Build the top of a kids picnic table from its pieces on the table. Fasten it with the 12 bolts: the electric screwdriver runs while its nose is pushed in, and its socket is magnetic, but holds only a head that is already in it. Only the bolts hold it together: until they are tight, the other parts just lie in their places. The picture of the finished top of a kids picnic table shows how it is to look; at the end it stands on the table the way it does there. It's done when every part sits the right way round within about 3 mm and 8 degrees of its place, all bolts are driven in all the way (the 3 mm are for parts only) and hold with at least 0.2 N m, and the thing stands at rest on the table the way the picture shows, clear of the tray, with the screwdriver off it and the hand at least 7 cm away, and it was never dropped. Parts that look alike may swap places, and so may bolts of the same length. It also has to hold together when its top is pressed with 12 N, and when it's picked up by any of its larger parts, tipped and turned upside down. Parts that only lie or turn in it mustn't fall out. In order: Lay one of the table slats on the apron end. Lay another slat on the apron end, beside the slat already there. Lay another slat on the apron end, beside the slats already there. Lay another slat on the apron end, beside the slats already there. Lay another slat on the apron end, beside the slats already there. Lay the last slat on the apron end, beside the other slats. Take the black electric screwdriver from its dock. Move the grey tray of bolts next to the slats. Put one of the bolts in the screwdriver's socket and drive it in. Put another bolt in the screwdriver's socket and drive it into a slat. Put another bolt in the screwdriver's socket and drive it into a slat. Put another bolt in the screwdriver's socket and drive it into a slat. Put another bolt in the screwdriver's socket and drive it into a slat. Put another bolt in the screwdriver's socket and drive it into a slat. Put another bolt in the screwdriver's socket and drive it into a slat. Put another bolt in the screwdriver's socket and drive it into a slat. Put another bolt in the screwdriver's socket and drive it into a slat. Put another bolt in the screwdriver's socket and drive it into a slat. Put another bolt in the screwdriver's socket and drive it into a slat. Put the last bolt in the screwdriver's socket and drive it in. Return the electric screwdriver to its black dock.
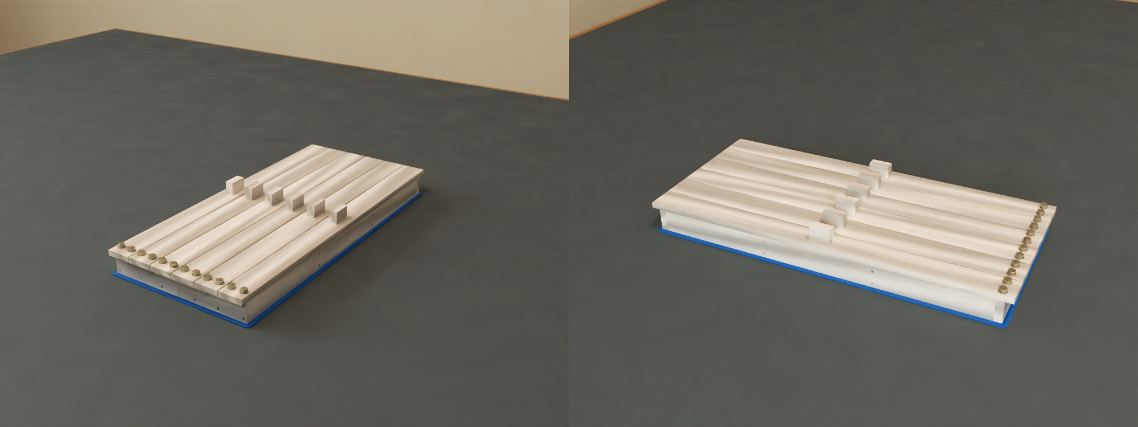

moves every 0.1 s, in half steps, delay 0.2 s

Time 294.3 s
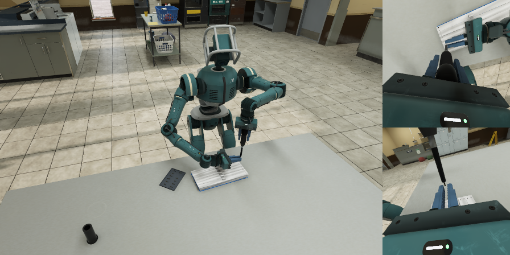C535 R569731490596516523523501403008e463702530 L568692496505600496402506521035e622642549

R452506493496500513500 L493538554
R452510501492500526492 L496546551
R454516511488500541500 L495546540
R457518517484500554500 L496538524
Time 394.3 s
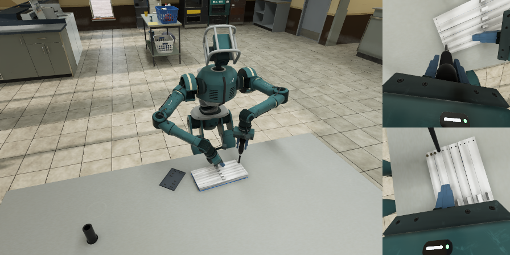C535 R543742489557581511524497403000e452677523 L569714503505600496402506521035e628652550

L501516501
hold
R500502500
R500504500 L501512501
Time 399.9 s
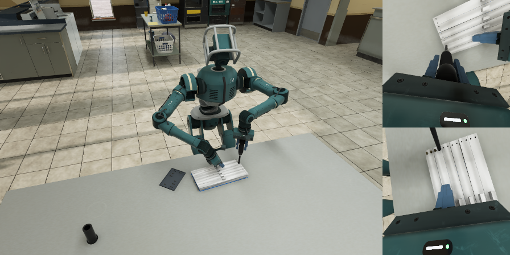C535 R542745489558581511524496403000e451678523 L569716503505600495402506520035e628653550

hold
hold
hold
hold
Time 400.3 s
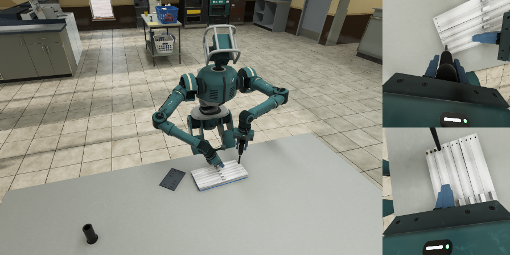C535 R542745489558581511524497403000e451678523 L569716503505600495402506520035e628653550

hold
hold
hold
hold
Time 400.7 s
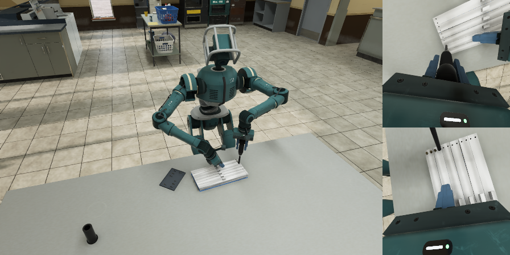C535 R542745489558581511524497403000e451678523 L569716503505600495402506520035e628653550

hold
hold
hold
hold
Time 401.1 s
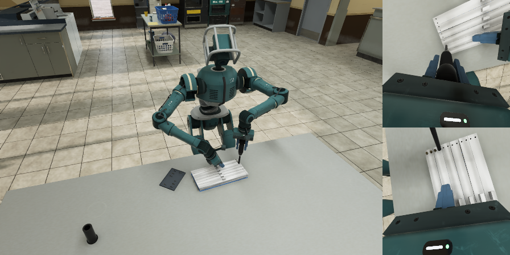C535 R542745489558581511524497403000e451678523 L569716503505600495402506520035e628653550

hold
hold
hold
hold
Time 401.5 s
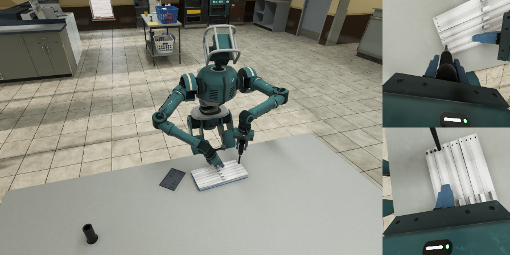C535 R542745489558581511524497403000e451678523 L569716503505600495402506520035e628653550

hold
hold
hold
hold
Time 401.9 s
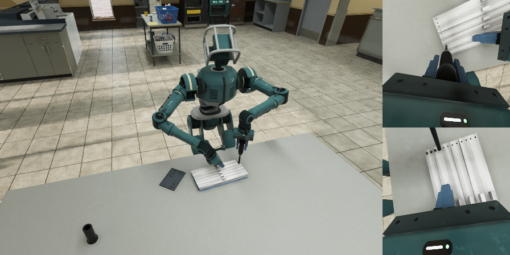C535 R542745489558581511524497403000e451678523 L569716503505600495402506520035e628653550

hold
hold
hold
hold
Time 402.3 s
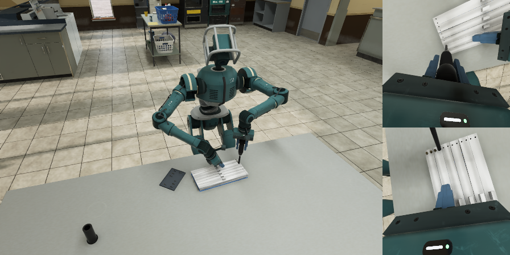C535 R542745489558581511524497403000e451678523 L569716503505600495402506520035e628653550

hold
hold
hold
hold
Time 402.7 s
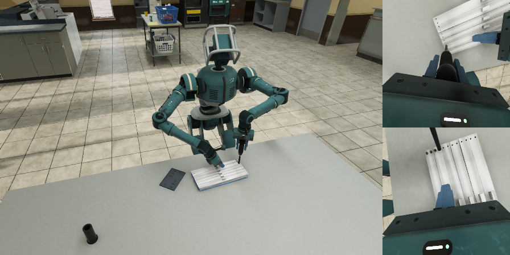C535 R542745489558581511524497403000e451678523 L569716503505600495402506520035e628653550

L500508500
L500506500
L500500500
L500494500
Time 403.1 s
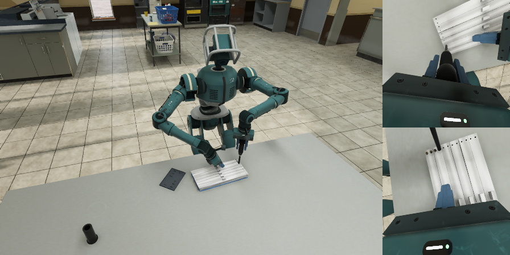C535 R542745489558581511524497403000e451678523 L569715503505600495402506520035e628653550

L500486500
R497506500 L501474499
R497498500 L501460499
R497488500 L504456496
